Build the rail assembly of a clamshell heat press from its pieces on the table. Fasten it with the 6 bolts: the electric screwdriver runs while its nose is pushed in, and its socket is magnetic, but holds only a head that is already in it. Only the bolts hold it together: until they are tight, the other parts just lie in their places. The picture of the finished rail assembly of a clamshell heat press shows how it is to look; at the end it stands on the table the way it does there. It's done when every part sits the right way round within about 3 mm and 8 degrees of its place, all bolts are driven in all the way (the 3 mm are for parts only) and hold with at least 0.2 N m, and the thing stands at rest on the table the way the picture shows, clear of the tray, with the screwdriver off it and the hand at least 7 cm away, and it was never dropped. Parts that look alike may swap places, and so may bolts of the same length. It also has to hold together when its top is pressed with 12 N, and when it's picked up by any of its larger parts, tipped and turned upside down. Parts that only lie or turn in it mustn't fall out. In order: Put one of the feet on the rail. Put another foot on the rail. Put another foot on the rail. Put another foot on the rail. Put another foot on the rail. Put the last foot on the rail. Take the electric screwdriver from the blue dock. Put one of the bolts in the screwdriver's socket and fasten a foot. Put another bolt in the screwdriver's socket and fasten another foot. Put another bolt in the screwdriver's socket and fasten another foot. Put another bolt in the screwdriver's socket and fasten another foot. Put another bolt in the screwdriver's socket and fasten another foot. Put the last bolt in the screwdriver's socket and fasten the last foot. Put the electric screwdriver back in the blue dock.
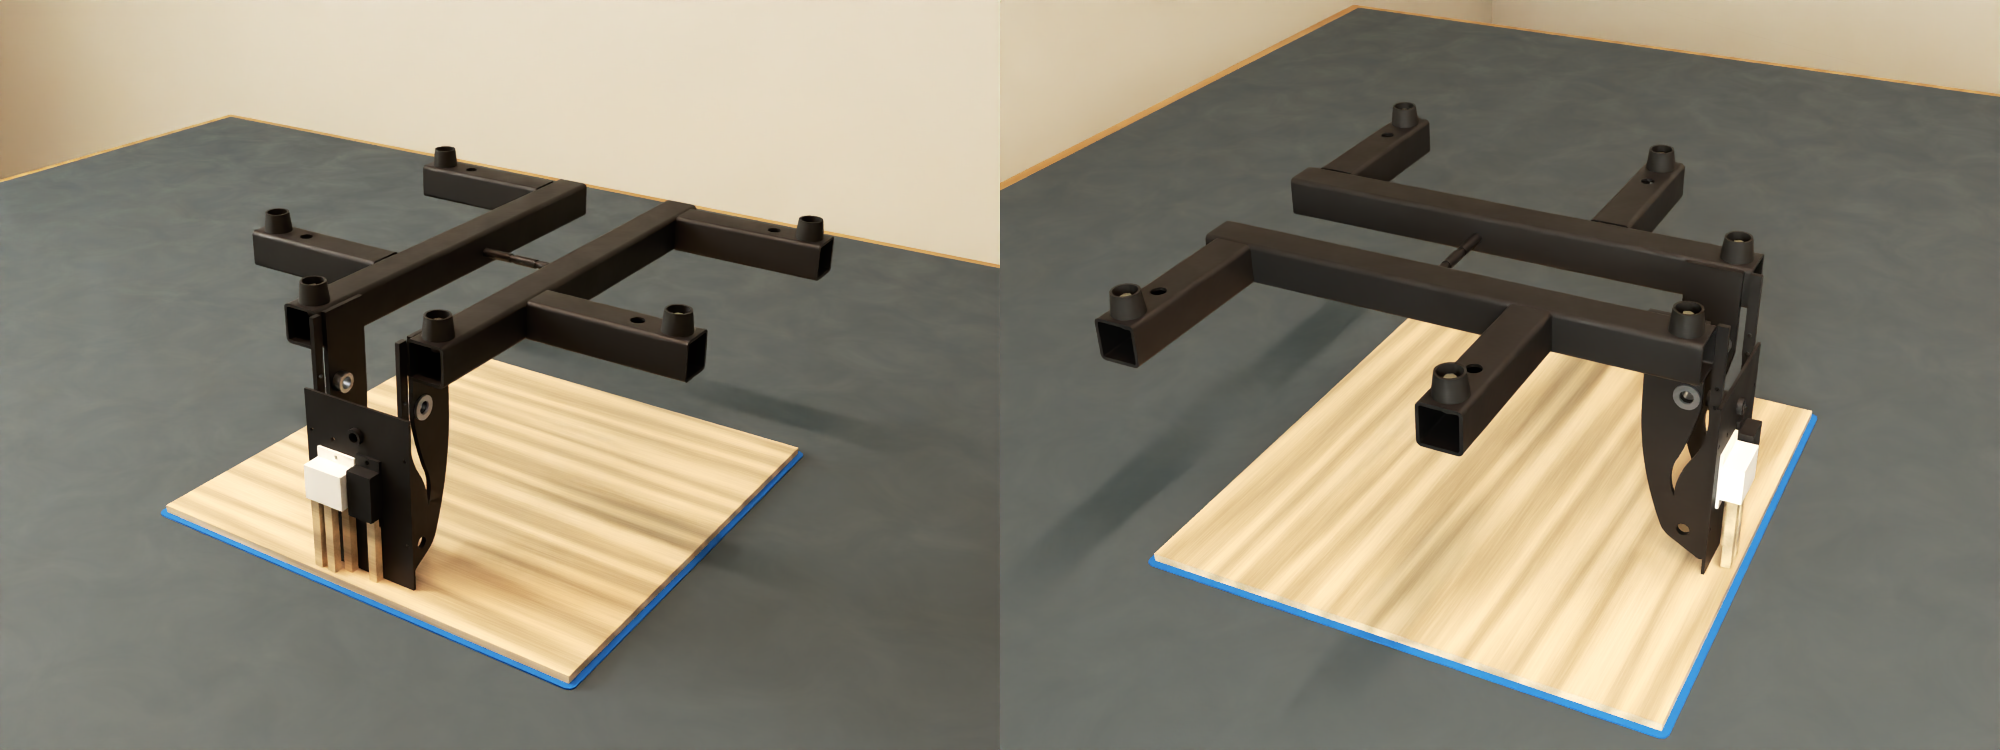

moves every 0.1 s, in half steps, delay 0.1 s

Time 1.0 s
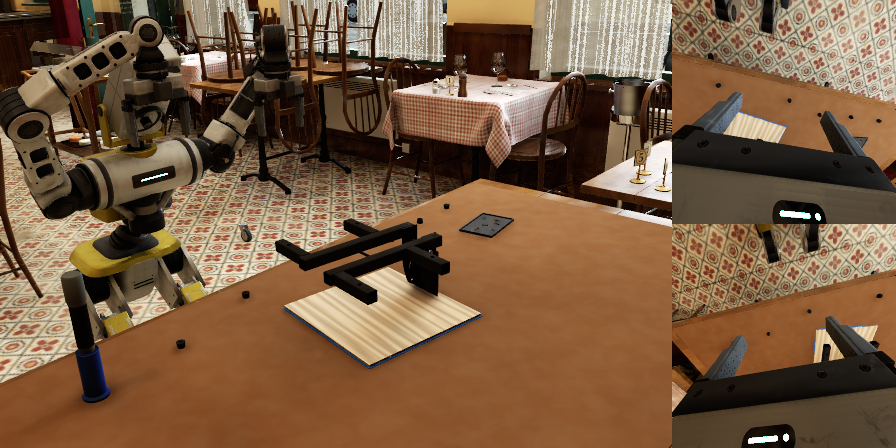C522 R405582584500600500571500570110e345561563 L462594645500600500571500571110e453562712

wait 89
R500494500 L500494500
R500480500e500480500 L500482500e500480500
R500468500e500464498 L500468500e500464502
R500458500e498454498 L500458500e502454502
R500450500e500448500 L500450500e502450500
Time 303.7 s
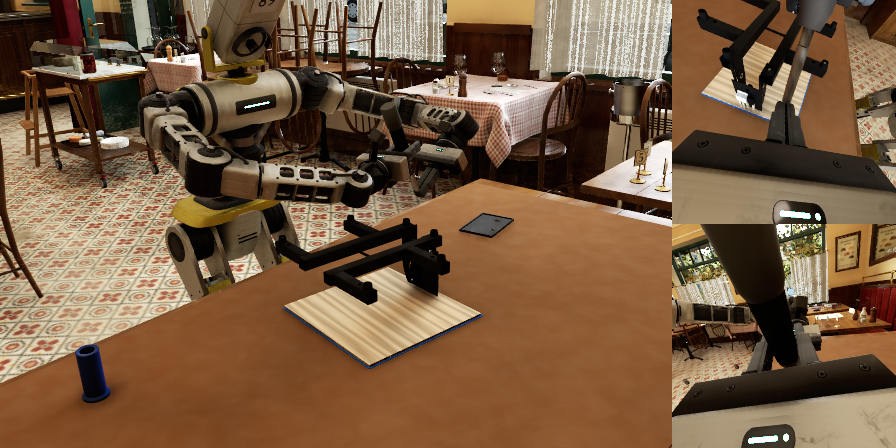C522 R537594602563483575576496435029e432591547 L542625605449556434422503563001e546598711

L500500500496486494500
L500500500498496498500
hold
hold
hold
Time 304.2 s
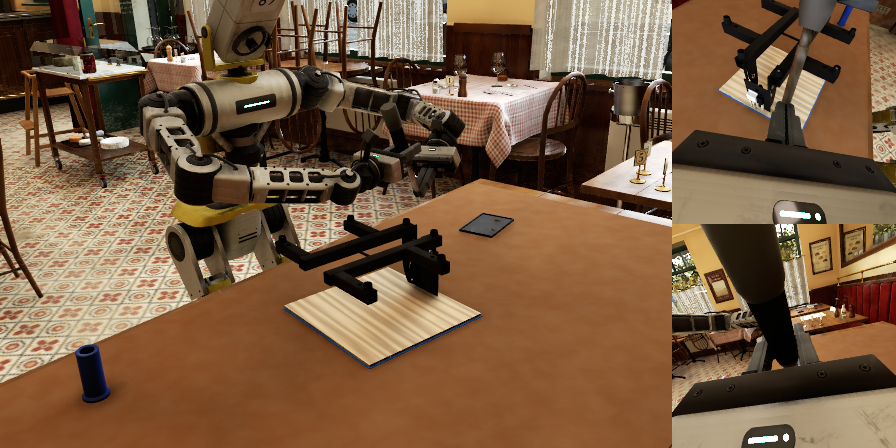C522 R538595601570482569570501429029e430592547 L541625605457555428417507555001e545597714

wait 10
R500498500498502500500
hold
hold
R500498500498496500500 L500500500502504502500
R496500502494484494500 L500500500506516506500
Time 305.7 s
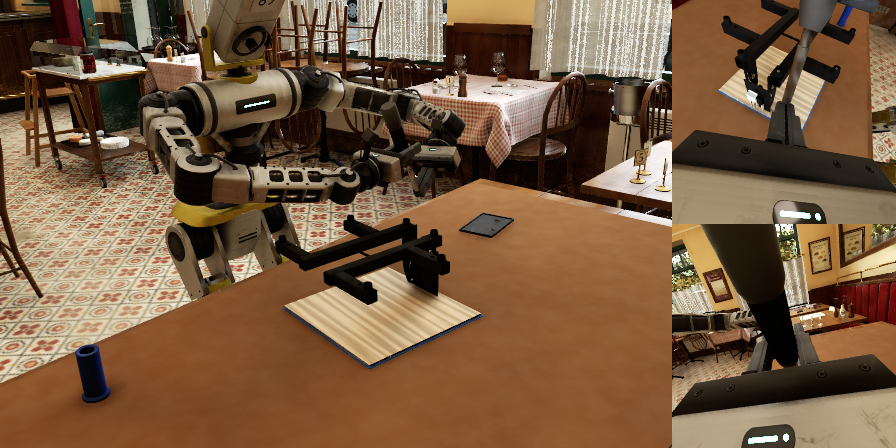C522 R538594602571483569570500428029e430592547 L541625605457555428417507555001e545597714

R494500506491472491500 L500500502509528509500
R492500507489468491500 L500500502511534511500
R492498507489470491500 L500498500509530511500
R494500502494482494500 L500500500504518506500
hold
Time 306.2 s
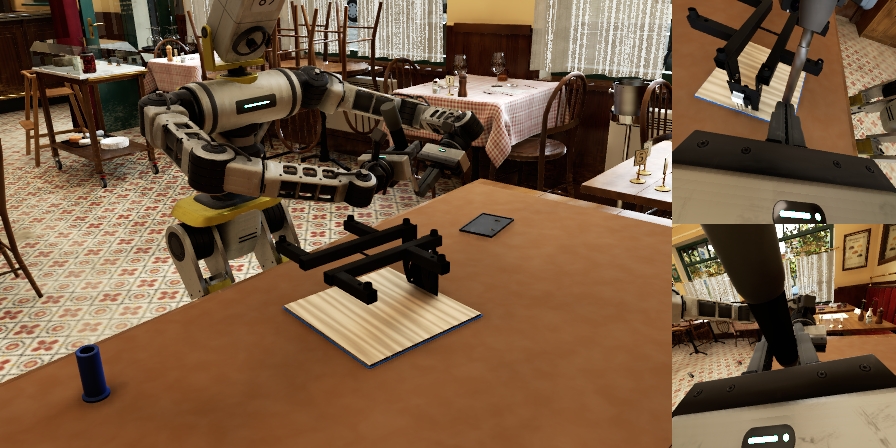C522 R536595603550484585585489448029e438588551 L541625605436555446433495574001e548600701

R500498500498498500500
R500498500
hold
hold
hold
hold
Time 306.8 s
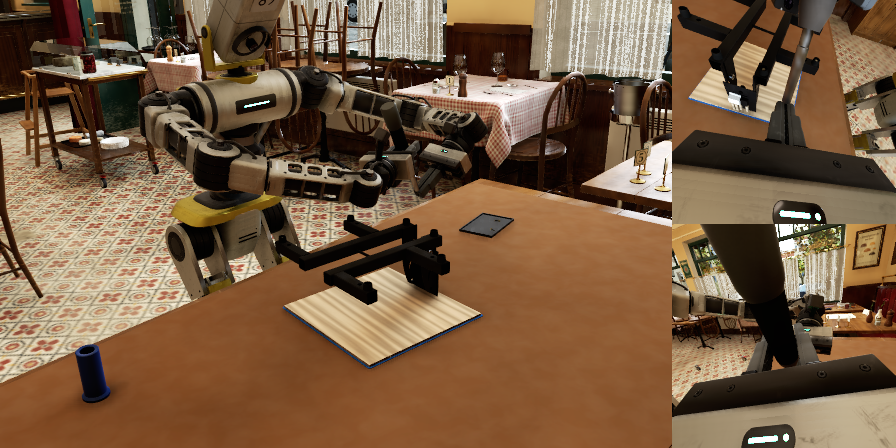C522 R536595603549484586585488449029e439587551 L541625605436555447434496575002e548600701

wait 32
L500500500502500500514
L500500500502500500508
hold
hold
R500496498500502502500 L507500508502498500500
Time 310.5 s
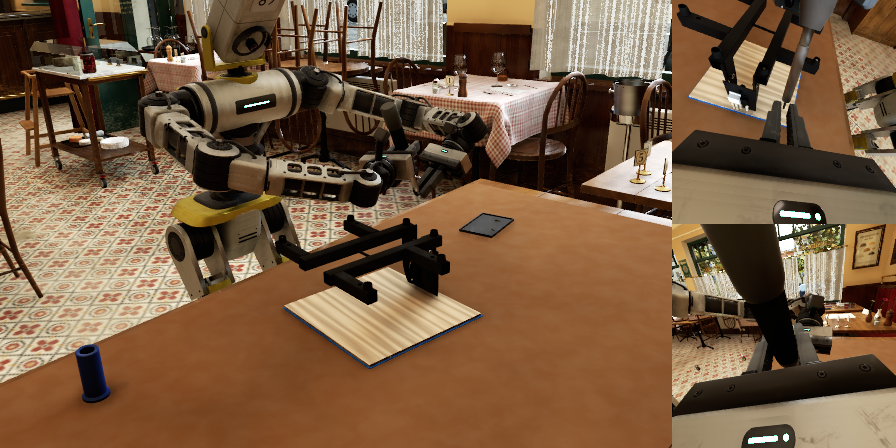C522 R536595603549485586585488449029e439587551 L542625605436555447434495575010e548600700

R497486492498504504500 L524504522506496502500
R501480482496508506500 L543510541516490503500
R511484467493514511500 L559518558534478501500
R519492456491518515500 L566526571546470502500
R522496452491520515500e489464491 L568530579548466502500
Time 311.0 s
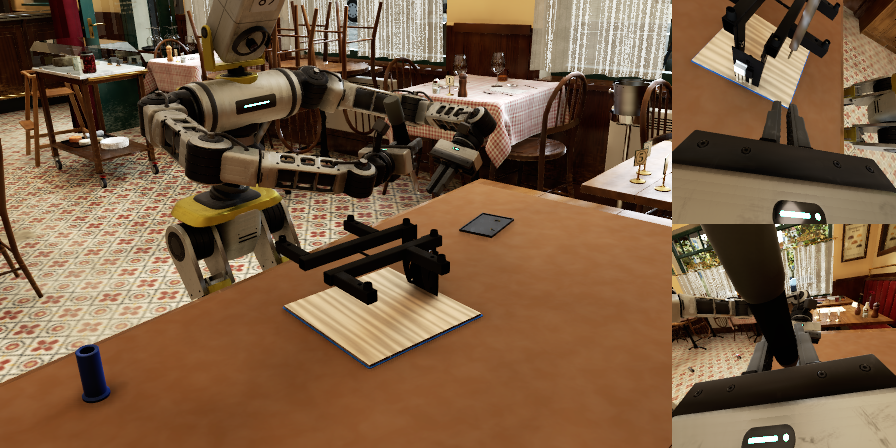C522 R539592595560495580580494440029e435581548 L556630620444568453422474557010e548595706

R524500450491520515500 L571534581548462500500
R524502450491520515500 L569536583548458500500
R524506452491522515500 L567536583546456498500
R524506452491522515500 L567538585544456495500
R522508452491522515500 L567540585542454493500
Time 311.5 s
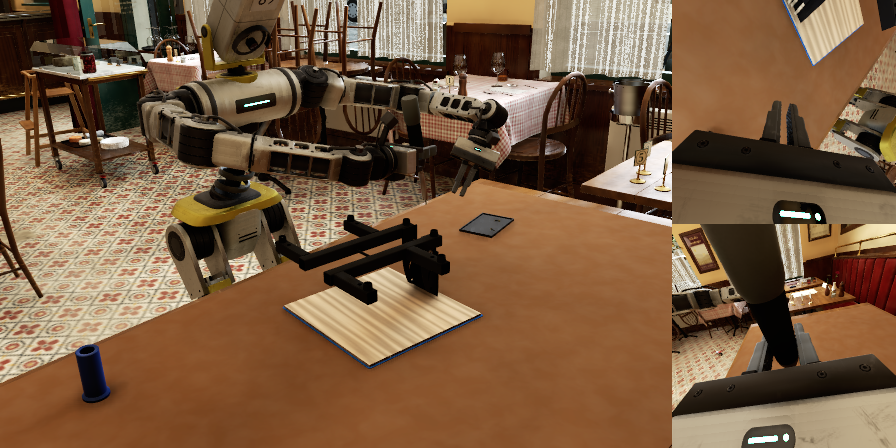C522 R545593582573509567568498427029e434574547 L573639641460585466408461511010e547589713

R524508452491520515500 L567540583540452493500
R524512454491520515500e511468509 L567542583537450491500
R523516458491520513500 L567544581535450487500e497494514
R517518465493518511500 L562546579533450485500
R508522477495512508500 L560546575529450486500
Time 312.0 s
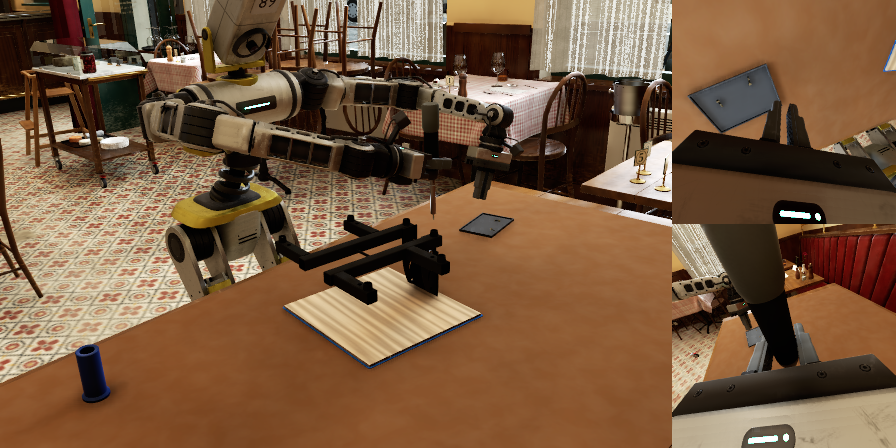C522 R551597570582523552553500415029e436567549 L591650664481597484414476455010e546588717

R503524492496508504500 L554552570525452484500
R502520498 L547554558521456484500
R500512500 L538552547517462485500
L524548530513470487500
L511542517509480489500
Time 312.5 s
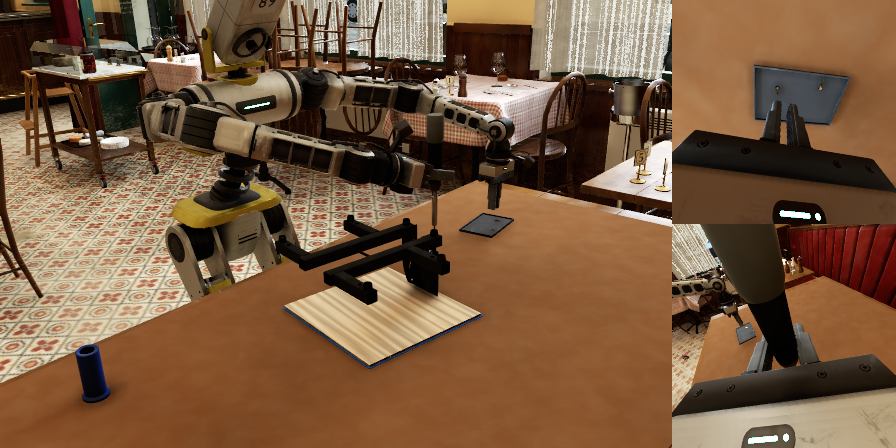C522 R552602569584526548550500413029e436569549 L603665678498600498437497423010e546591717

L502534506504490494500
L500522498
L500510498500500500500
hold
hold
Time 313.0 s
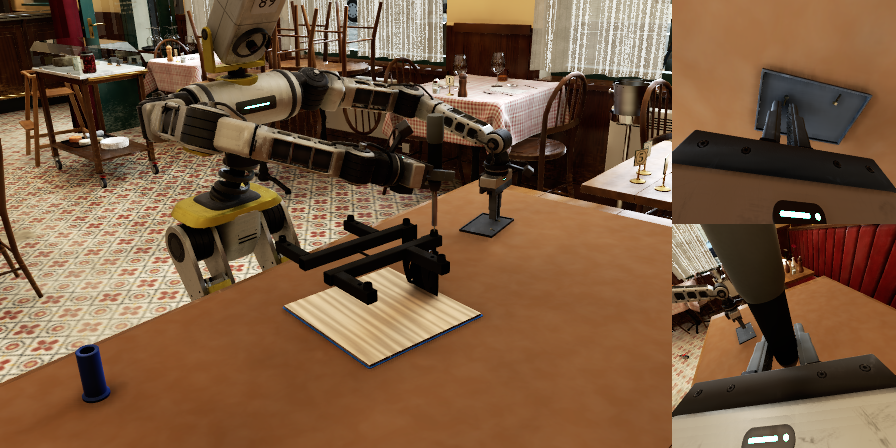C522 R552602569584526548550500413029e436569549 L603670679500600500440500420010e546592716

hold
hold
hold
hold
hold
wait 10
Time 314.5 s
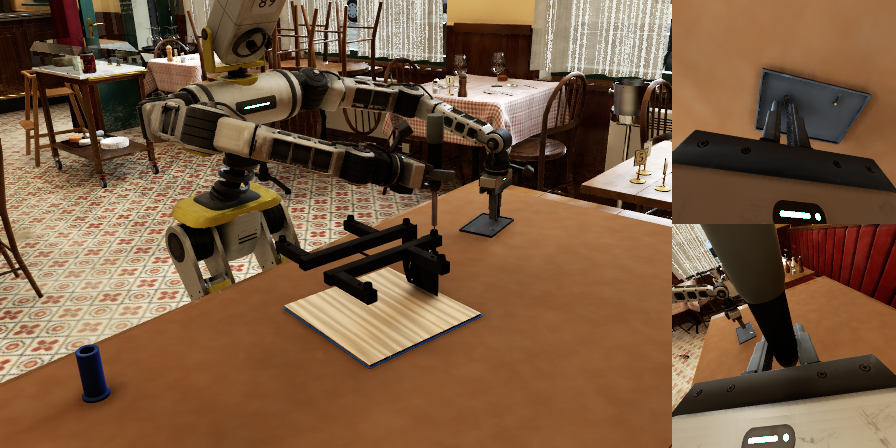C522 R552602569584526548550500413029e436569549 L603670679500600500440500420010e546592716

hold
hold
hold
hold
hold
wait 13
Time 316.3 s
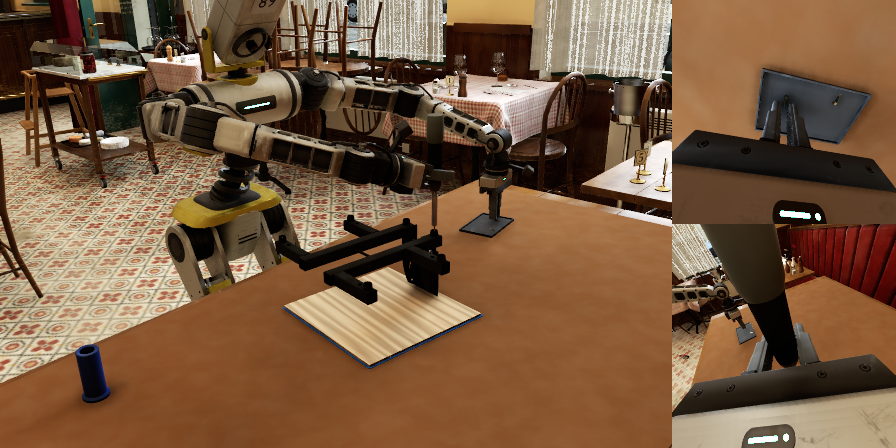C522 R552602569584526548550500413029e436569549 L603670679500600500440500420010e546592716

hold
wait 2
R500500500 L500504500
R500504500 L500510500
R500504500 L500512500
R500502500 L500510500
